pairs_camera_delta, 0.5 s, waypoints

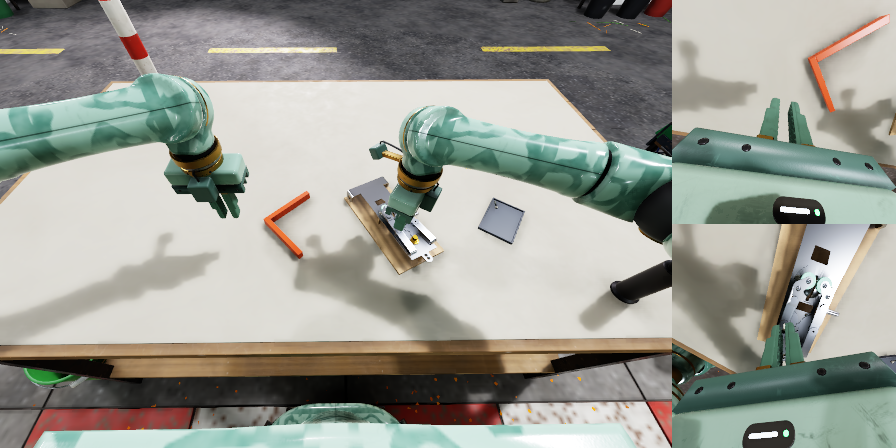R 134 -4 548, -1 58 81, 53 -69 50, 6. L -205 -25 510, 0 58 82, 100 -2 1, 14. Base. Camera 524, 0 -58 -81

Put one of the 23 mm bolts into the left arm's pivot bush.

R: position x=+0 y=+4 z=+6 rotation rx=-0.3 ry=-0.2 rz=+0.1 grip=-6 | L: position x=+0 y=+0 z=+0
